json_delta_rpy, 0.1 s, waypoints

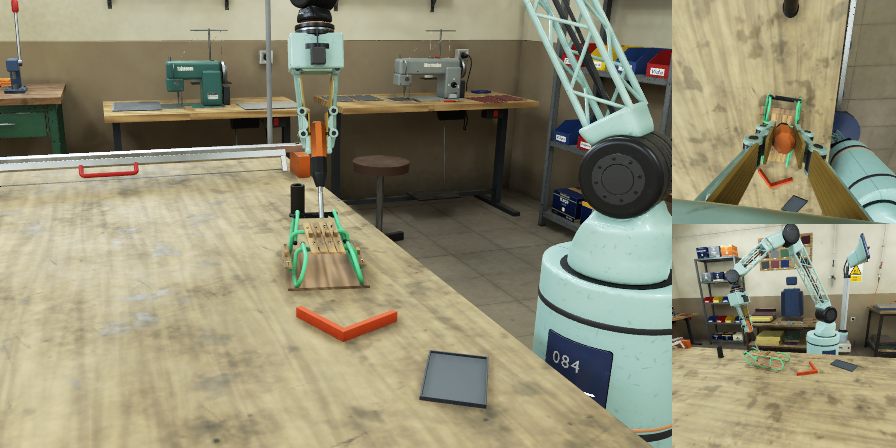R 189 -649 252, 12 19 -97, -83 56 1, 33. Base. Camera 1208 527 547, -64 -70 -30, -74 67 1

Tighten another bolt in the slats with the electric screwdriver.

{"arm": {"position": {"x": 0.4, "y": -0.2, "z": 1.1}, "rotation": {"roll": 0.5, "pitch": -0.5, "yaw": 0.1}, "grip": 0.00}}
